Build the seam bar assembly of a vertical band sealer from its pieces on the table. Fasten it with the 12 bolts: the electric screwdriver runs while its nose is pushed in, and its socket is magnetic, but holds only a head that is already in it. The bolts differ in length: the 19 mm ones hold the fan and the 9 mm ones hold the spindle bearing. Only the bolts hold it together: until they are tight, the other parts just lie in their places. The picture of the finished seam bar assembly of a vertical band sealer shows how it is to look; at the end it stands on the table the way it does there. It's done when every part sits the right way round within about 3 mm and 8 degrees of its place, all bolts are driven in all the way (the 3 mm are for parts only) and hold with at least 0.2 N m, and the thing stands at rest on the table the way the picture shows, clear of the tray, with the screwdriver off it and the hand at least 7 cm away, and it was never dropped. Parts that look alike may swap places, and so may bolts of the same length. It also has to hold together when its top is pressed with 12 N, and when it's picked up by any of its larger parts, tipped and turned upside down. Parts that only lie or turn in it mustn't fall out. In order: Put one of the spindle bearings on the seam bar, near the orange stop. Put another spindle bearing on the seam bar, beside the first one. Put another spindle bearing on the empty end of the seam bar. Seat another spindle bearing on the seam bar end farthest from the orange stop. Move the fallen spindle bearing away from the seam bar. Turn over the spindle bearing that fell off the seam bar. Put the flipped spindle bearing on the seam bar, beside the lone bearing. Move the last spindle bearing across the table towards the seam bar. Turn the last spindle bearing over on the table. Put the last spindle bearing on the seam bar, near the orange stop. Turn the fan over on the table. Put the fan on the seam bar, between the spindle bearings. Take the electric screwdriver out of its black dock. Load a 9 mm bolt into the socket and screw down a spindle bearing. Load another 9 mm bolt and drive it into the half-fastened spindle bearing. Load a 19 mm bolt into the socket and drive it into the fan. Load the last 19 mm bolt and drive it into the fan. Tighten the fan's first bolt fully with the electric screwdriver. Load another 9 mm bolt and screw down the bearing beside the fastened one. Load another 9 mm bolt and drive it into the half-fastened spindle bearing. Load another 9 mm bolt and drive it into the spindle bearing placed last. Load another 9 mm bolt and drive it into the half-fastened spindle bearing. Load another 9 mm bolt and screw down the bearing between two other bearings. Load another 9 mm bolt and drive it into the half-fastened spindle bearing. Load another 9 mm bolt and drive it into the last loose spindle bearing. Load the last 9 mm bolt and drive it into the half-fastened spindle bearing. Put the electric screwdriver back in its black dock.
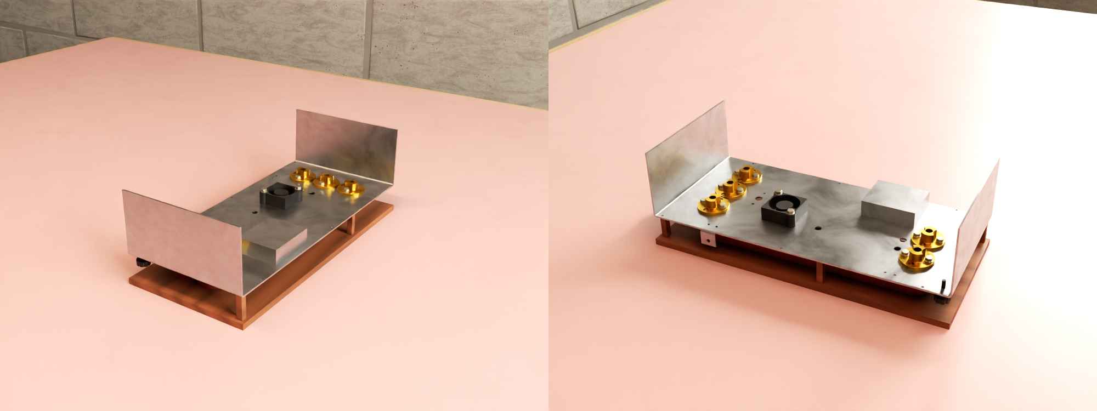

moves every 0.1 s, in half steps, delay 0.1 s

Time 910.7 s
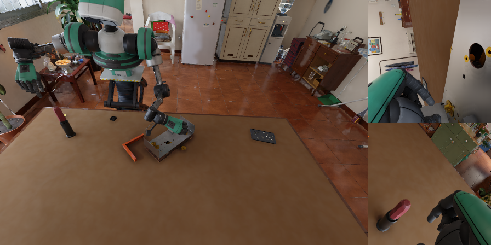C542 R338627423500600500538500408023t515521624i515574625m507544574r490540566l479539559e277611504 L517674421558561554429505570006t515469625i516438625m506456574r490460566l479461559e477659495

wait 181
L500496500
L498486499500502500500
L499476497499506504500t500501500i500498501
L500478493501516513500
L499488490502526518500t500502500i499498500
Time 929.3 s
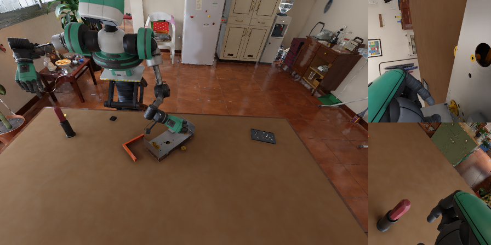C542 R338627423500600500538500408023t515521624i515574625m507544574r490540566l479539559e277611504 L517671420558562552431503572007t515469625i516437626m506456574r490460566l479461559e478659495

L499498487501532520500
L500500486500532522500t500502500
L500500486499532523500i500499500
L500500486501532524500t500501500i500498500
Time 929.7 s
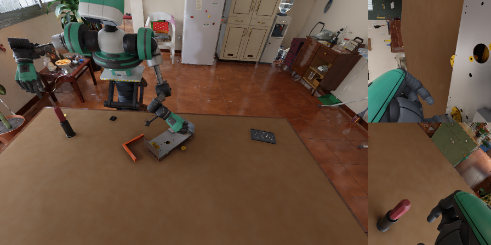C542 R338627423500600500538500408023t515521624i515574625m507544574r490540566l479539559e277611504 L517671417559570540448494585010t515471625i515436625m506456574r490460566l479461559e480659498

L502500487502534523500t500501500
L502500487500532522500t500502500i500498500
L501502488500532522500e520498513
L502500487499532523500i500498500
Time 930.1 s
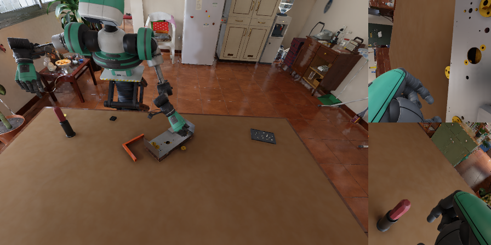C542 R338627423500600500538500408023t515521624i515574625m507544574r490540566l479539559e277611504 L517671414555579528471487595012t515473625i515435625m506456574r490460566l479461559e482659501

L502500487502532523500
L503502485500532522500t500502500i499498500
L503504485500532522500
L503504485499532523500i500498500
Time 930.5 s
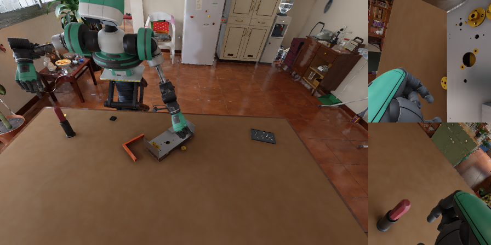C542 R338627423500600500538500408023t515521624i515574625m507544574r490540566l479539559e277611504 L517672410547587516495484599015t515474625i515433625m506456574r490460566l479461559e486658502

L503502485501532524500
L503502485501532524500t501502500i500498500
L502504487502532523500
L504504486500532522500t500502500i499498500
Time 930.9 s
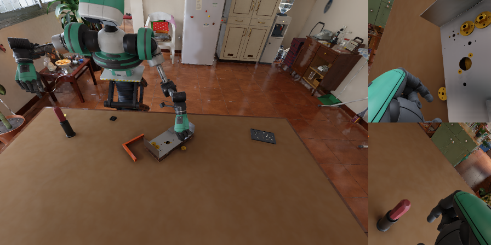C542 R338627423500600500538500408023t515521624i515574625m507544574r490540566l479539559e277611504 L517673407535593508520485597017t515476625i515431625m506456574r490460566l479461559e489656501

L504506486500532522500i500499500
L504508486499532523500t500501500i500498500
L503508485501532524500t500501500
L506506484502532523500t500502500i500498500
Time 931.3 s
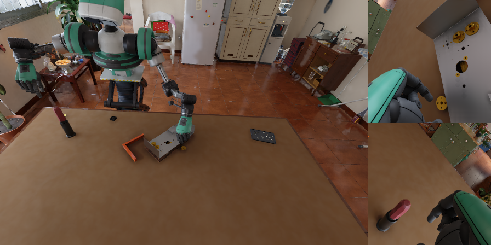C542 R338627423500600500538500408023t515521624i515574625m507544574r490540566l479539559e277611504 L517675404521598501543489590020t515477625i515429625m506456574r490460566l479461559e492653497

L506506484500532522500
L506508484500532522500t500502500i500499500
L504508486500532522500
L503510488500530522500
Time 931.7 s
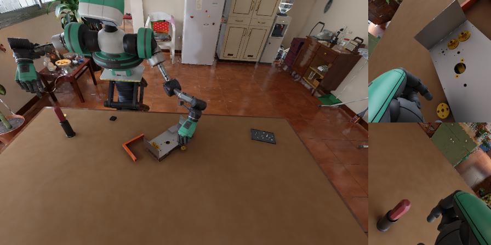C542 R338627423500600500538500408023t515521624i515574625m507544574r490540566l479539559e277611504 L518676401508600499561496579022t515479625i515428625m506456574r490460566l479461559e495647490

L503520492500520514500
L501526496
L498520499
hold
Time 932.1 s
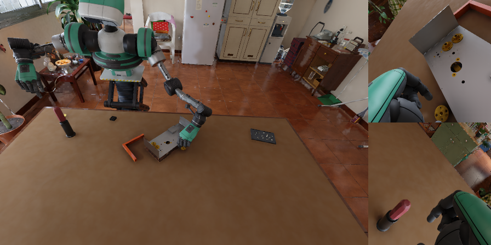C542 R338627423500600500538500408023t515521624i515574625m507544574r490540566l479539559e277611504 L518680399497600499572503569023t515480625i515427625m506456574r490460566l479461559e497642485

L500500500
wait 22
L500500500
L500508500
L500514500
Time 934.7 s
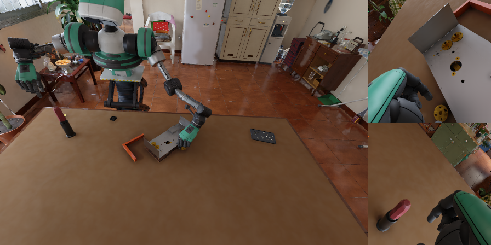C542 R338627423500600500538500408023t515521624i515574625m507544574r490540566l479539559e277611504 L518681399497600499572503570023t515480625i515427625m506456574r490460566l479461559e497642485

L500518500
L500516500
L500516500
L500514500
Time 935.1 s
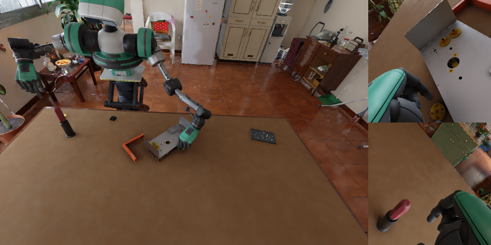C542 R338627423500600500538500408023t515521624i515574625m507544574r490540566l479539559e277611504 L518684398497600499572503570023t515480625i515427625m506456574r490460566l479461559e496642485

L500512500
L500508500
L500506500
L500506500
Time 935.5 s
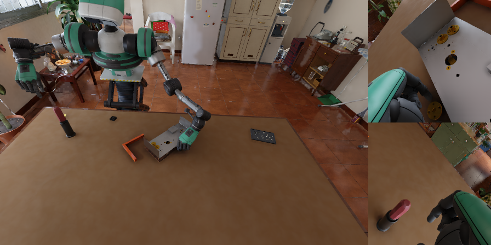C542 R338627423500600500538500408023t515521624i515574625m507544574r490540566l479539559e277611504 L518687398497600499572503570023t515480625i515427625m506456574r490460566l479461559e496643485

L500504500
L500504500
Lt500496500i500503500
Lt500494500i500505500
Li500505500
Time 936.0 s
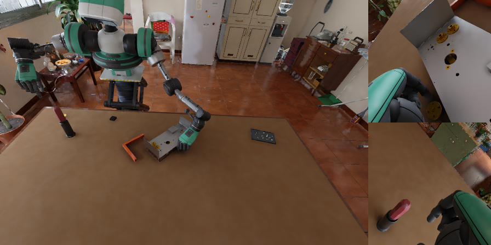C542 R338626423500600500538500408023t515521624i515574625m507544574r490540566l479539559e277611504 L518687398498600499572503570022t515479625i515429625m506456574r490460566l479461559e496642484

Lt500494500i500505500
Lt500493500i500505500
Li500505500
Lt500492499i500506500
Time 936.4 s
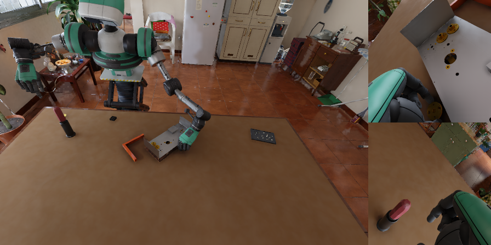C542 R338626423500600500538500408023t515521624i515574625m507544574r490540566l479539559e277611504 L518687399498600499572502570017t515477625i516434626m506456574r490460566l479461559e496642485

Lt500493498i500504499
Lt501489497i501507497m500500498r500500498l500500499
Lt500488497i501509497m500500497r500500497l500500497
Lm500500497r500500497l501500497
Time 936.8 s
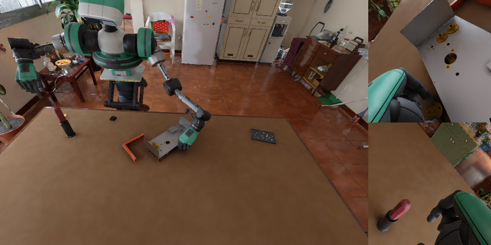C542 R338627423500600500538500408023t515521624i515574625m507544574r490540566l479539559e277611504 L518687398498600499572502570014t515475625i515436625m506456573r490460565l479461559e496642484

Lm500500497r500500497
Lt501488498m500500497r500500497l501499498
Lm500500497r500500497l500500498
Lm500500497r500500497l500500498
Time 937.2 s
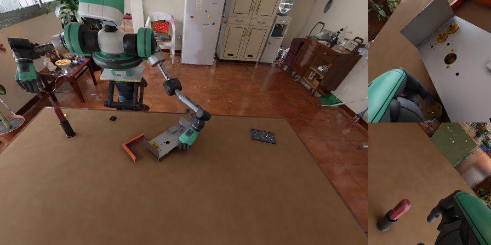C542 R338626423500600500538500408023t515521624i515574625m507544574r490540566l479539559e277611504 L518687398498600499572502570014t515475625i515436625m506456569r490460561l480460555e496642484

Lm500500497r500499497l500500498
Lm500500497l500499498
Lm500500497r500499498
Lm500500497l500499499
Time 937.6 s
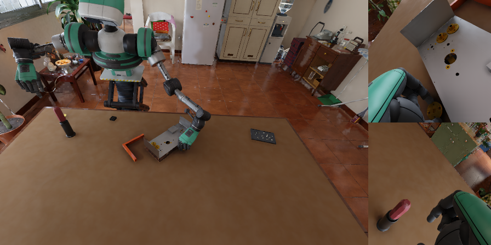C542 R338626423500600500538500408023t515521624i515574625m507544574r490540566l479539559e277611504 L518687398498600499572502570014t515475625i515436625m506456565r490459558l479460552e496642484

Lm500499498r499499499l500499499
hold
Lr500499499l500499499
Lr500499499
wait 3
Lt500489497
hold
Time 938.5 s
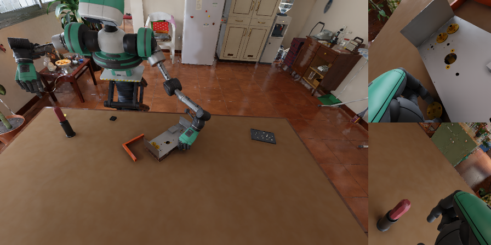C542 R338626423500600500538500408023t515521624i515574625m507544574r490540566l479539559e277611504 L518687398498600499572502570014t515475625i515436625m506455563r490457556l478458551e496642484

L500502500i501508498
L500498500t500490498i501507498l500500501
L504492501t500491498m500500501r500500501
L511484505l500501501
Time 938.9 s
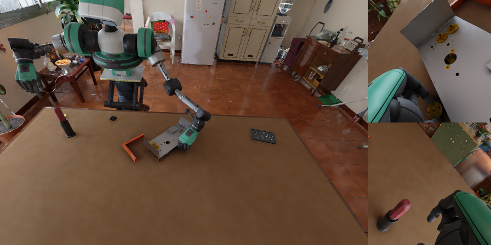C542 R338627423500600500538500408023t515521624i515574625m507544574r490540566l479539559e277611504 L518687398498600499572502570014t514474624i515435625m506455563r490457556l478458551e496642485

L530484513i501507498m500501502r500500501
L551492522t501493499r500500501l501501501
L569498529
L578498535m500500501
